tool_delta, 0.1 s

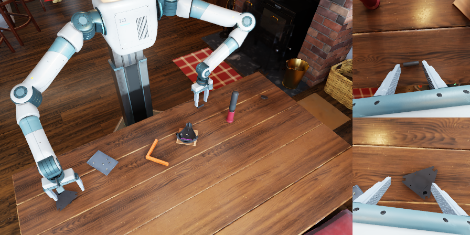R -538 1165 546, -2 100 3, -92 -1 -40, 116. L 139 1173 1158, 0 100 0, -82 0 -57, 62. Base. Camera 1220, -1 75 66, 100 2 0

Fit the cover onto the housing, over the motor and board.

R504521505499500506500 L500500500500500500500 B500500500
